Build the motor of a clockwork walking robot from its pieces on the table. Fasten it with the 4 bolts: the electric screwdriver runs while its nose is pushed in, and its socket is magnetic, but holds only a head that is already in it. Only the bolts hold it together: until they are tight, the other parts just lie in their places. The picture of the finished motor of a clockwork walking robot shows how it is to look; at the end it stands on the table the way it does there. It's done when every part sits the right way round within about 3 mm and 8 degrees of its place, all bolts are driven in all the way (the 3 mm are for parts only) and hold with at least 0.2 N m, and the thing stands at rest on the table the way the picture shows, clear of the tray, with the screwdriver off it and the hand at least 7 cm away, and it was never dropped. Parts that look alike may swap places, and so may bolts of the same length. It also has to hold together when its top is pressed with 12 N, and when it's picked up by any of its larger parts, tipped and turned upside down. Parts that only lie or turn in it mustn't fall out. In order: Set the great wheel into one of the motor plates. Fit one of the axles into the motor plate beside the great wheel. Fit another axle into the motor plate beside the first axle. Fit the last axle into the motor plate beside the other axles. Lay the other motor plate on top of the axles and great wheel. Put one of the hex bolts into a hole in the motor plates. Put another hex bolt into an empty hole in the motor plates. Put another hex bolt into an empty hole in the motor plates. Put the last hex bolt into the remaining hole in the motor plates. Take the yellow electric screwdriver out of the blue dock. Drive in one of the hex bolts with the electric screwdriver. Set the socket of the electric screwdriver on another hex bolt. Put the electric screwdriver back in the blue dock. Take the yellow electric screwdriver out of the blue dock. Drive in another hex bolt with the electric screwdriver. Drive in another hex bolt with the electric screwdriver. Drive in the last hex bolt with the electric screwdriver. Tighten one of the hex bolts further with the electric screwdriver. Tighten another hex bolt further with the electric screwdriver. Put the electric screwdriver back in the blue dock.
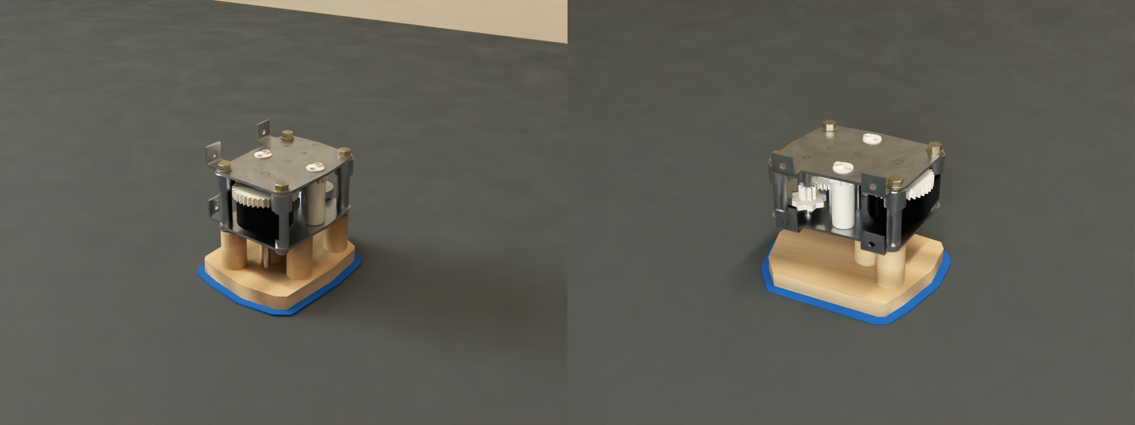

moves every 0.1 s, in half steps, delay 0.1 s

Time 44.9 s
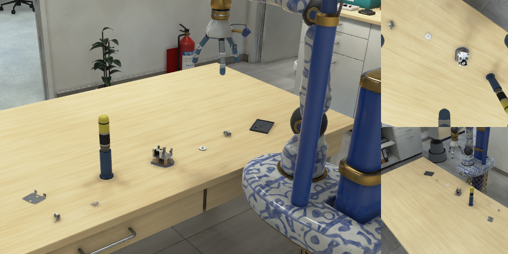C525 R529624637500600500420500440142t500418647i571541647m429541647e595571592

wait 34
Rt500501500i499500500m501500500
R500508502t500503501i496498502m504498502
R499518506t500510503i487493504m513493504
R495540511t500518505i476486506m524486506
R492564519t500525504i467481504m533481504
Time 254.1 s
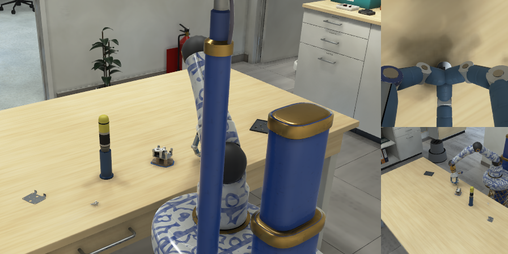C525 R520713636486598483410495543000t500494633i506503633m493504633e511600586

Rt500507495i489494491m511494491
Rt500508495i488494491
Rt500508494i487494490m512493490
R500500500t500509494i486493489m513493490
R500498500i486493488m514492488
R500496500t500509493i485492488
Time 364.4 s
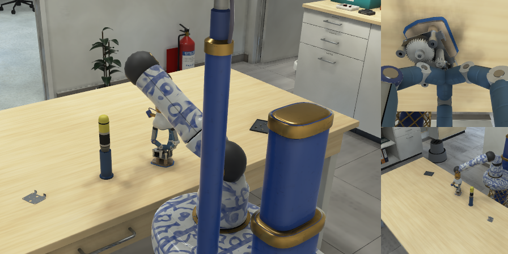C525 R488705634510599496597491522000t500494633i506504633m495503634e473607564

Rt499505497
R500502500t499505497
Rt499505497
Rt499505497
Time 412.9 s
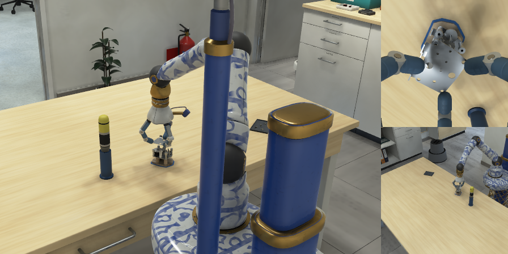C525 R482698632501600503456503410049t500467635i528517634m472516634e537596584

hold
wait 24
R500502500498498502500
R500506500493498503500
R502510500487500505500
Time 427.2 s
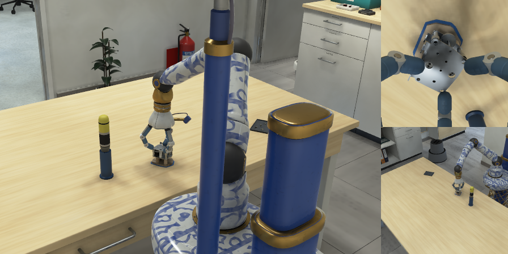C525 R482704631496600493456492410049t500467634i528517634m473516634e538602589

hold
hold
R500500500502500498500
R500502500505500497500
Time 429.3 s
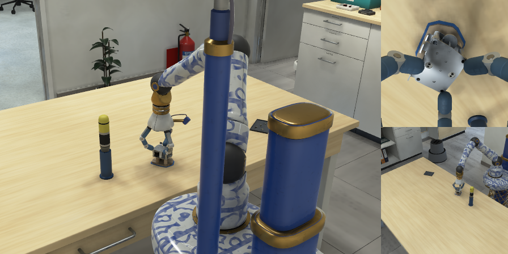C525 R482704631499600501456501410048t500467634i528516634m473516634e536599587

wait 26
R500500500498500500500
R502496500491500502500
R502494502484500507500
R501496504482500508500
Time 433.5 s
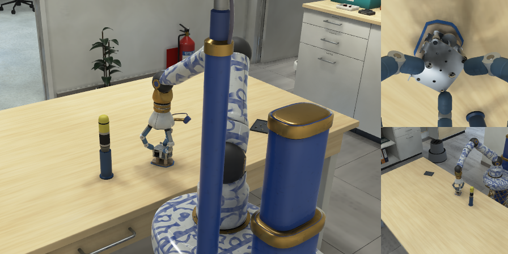C525 R482704631497600496456495410048t500467634i527516634m473516634e538601589

R500500498502500500500
R498500498504500499500
R498500498505500497500
R498502498505500497500
R500502500505500497500
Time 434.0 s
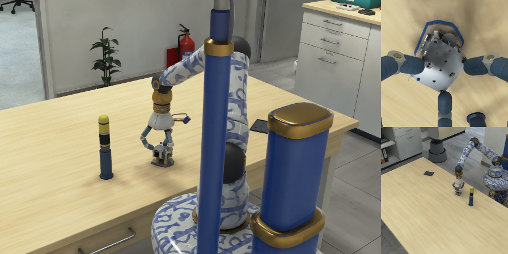C525 R482704631498600498456498410048t500467634i527516634m473516634e537600588

R500502500504500499500
hold
hold
hold
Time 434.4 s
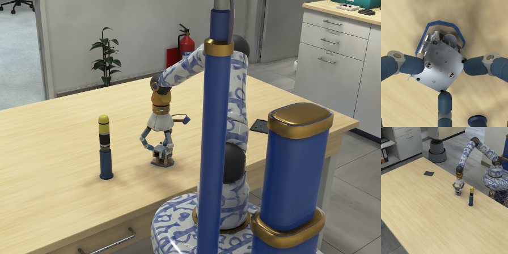C525 R482704631499600501456501410048t500467634i527516634m473516634e536599587

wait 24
Rt500503499
hold
hold
hold
R500500500t500502500i499499500m500499500
R500498500t500500501i502500502m497501502
Rt500498503i504501503m496502503
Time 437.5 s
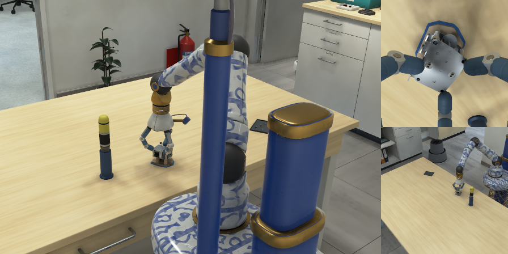C525 R482704631499600501456501410048t500467634i527516634m473516634e536599587

R500498500m496502503
Rt500498501i504502502
Rt500498501i505503504m498501502
R500498500i505503505
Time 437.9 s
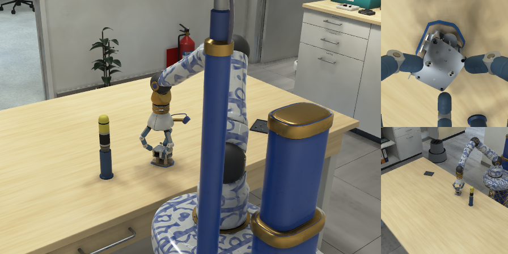C525 R482704631499600501456501410053t500465637i529517636m469518637e536599587

R500496500t500499502i506503505m498501502
R502496498t500499503i507504506m498501503
R500492500i501501501
R500486500t500499501
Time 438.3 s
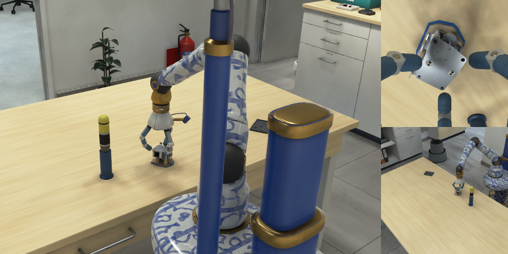C525 R482703631499600501456501410061t500463639i535520641m467519640e536599587

R504480501
R520478502500500498500t500498501
R534482505t500499501i499499500
R533490507498500500500
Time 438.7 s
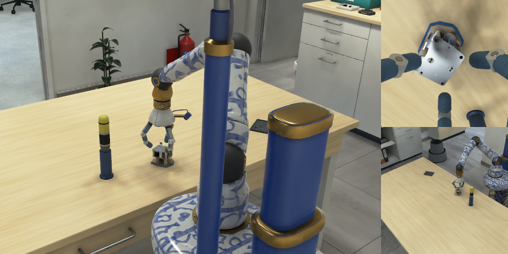C525 R484700631500600501456501410062t500462640i535520641m466520641e537597585

R525494506
hold
R504498499
hold
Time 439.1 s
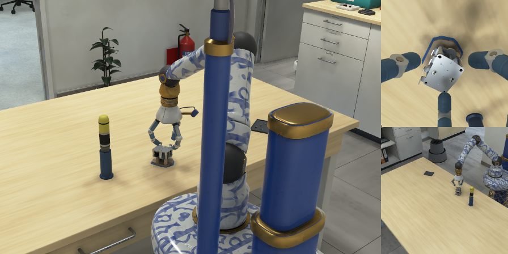C525 R489698633500600500456500410062t500461641i534519641m466520641e540596583

hold
R500500500
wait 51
R500498500500504500500e503502503
R500494500500512500500t500498502i502501502m498501502
R498494500500528500500t500497503i502502503m498501503
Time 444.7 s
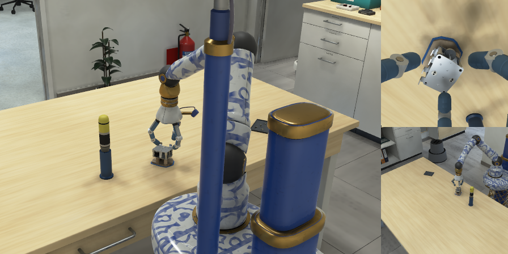C525 R489698632500600500455500411062t500461641i534519641m466520641e541596584

R496496499500542500500
R498498502500556500500
R496498501500566500500i501500501
R496498499500568500500t500497503i503501503m498501503
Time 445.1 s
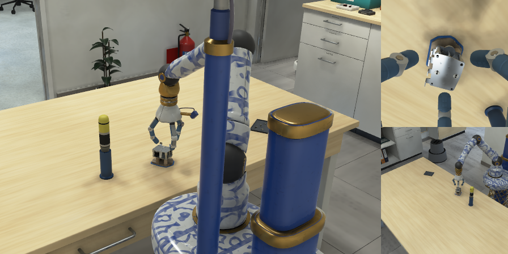C525 R489697632500600500431500428067t500458644i536521644m464521644e538594582

R496498499500568500500
R496498499500568500500t500498502m498501502
R496498501500568500500t500499500m499501500
R496500501500568500500t500498500i502501500m497501500
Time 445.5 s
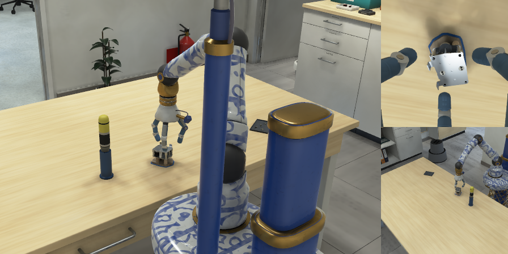C525 R488697632500600500404500472073t500455647i539522647m462522647e533592580

R496500499500568500500e484498497
R496498499500568500500m498501500
R498500500498568500500t500499500i501501500m499501500
R496500501500568500500t500497500i503502500m497502500
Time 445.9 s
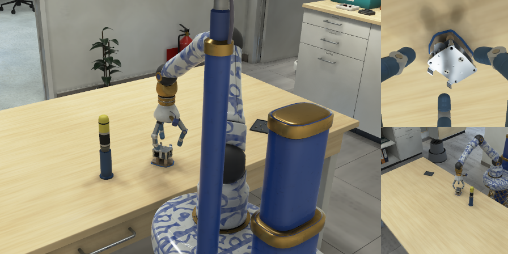C525 R487697632501600500403501522077t500454647i540523647m459523647e529591579

R496500501500568500500t500497500
R496498499500568500500
R496500499500568500500t500498500
R496500499500568500500t500497500i503502500m497502500
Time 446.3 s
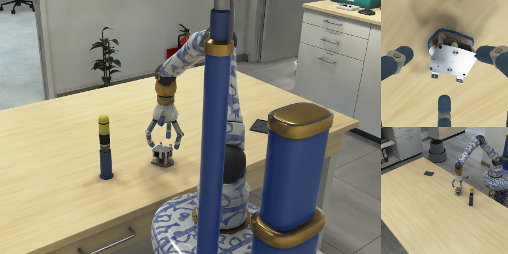C525 R486697633501600499426501567083t500451647i543525647m457525647e525590577

R496500499500568500500t500497500
R496500499500570500500i502501500m498501500
R498500500500568500500t500498500m499501500
R498498500500568500500t500497500i503501500m497501500
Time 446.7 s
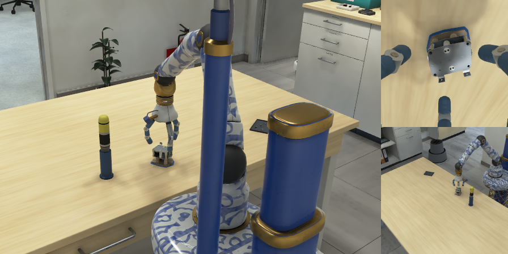C525 R485697633500600499470501595088t500448647i545526647m455526647e520589576

R496498501500568500500t500497500
R496500501500568500500m498501500e489498495
R496500499500568500500i501501500m499501500
R498500500500568500500t500497500i503502500m497502500
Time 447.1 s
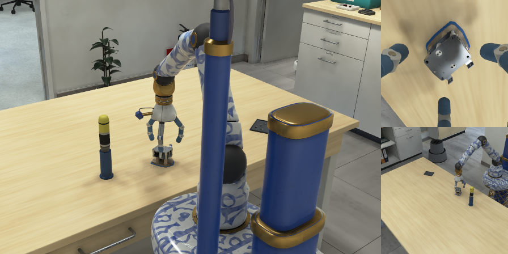C525 R484697633500600499520501598093t500445647i548527647m452527647e517588575

R496500501500568500500
R498500502500564498500
R498498500500556498500
R498498500502540500500
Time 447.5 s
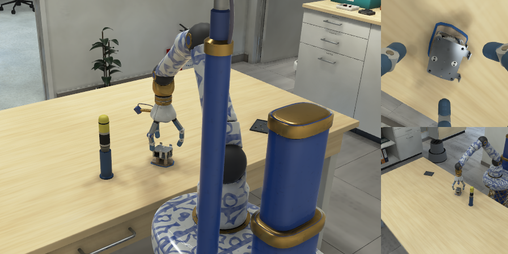C525 R484697633500600499565501576099t500442647i550529647m450529647e513588573

R500498500502526500500
R500498500500512500500
hold
R500500500500500500500
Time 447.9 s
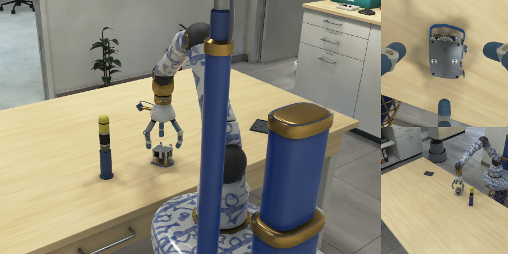C525 R483696633500600500580500560100t500442647i550529647m450529647e512588572

hold
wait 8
R498500500
R495504503
R490508508
